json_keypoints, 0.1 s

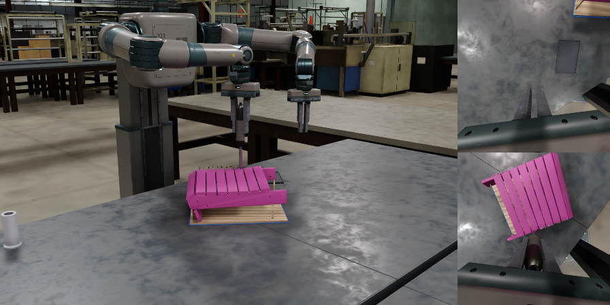R 550 -22 243, 0 0 -100, -92 -38 0, 30. L 505 379 181, 0 0 -100, -48 -88 0, 12. Base. Camera 1766 -1171 582, -72 65 -24, 67 74 -1
{"right": {"points": [549.6, -21.2, 363.5, 572.8, -12.1, 243.5, 526.6, -31.2, 243.5]}, "left": {"points": [504.9, 379.5, 300.5, 497.2, 364.9, 180.6, 512.5, 393.1, 180.5]}, "base": [0.0, 0.0, 0.000]}

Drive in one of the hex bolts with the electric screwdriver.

{"right": {"points": [548.3, -21.8, 360.1, 558.0, -17.3, 240.2, 539.2, -25.0, 240.0]}, "left": {"points": [505.2, 379.6, 300.3, 497.5, 365.1, 180.4, 512.8, 393.3, 180.3]}, "base": [0.0, -0.1, 0.000]}
